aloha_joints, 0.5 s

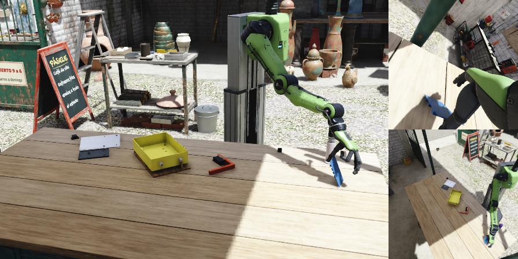R joints 48 15 36 -52 -15, 691 -361 847, -10 -31 -95, 99 1 -11, 96, tips 15 -12 123, 23 106 124, 7 106 125, -10 40 66. Torso joints 757. Base. Camera 1344 -1780 1590, -68 63 -37, 69 72 -3
[0.834, 0.253, 0.635, -0.902, -0.262, 1.00, 0.015, -0.012, 0.123, 0.023, 0.106, 0.124, 0.007, 0.106, 0.125, -0.010, 0.040, 0.066, 0.757, 0.000, 0.000, 0.000]

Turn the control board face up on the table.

[0.935, 0.236, 0.455, -0.714, -0.282, 1.00, 0.015, -0.012, 0.123, 0.023, 0.106, 0.125, 0.007, 0.107, 0.125, -0.010, 0.040, 0.065, 0.757, 0.000, 0.000, 0.000]
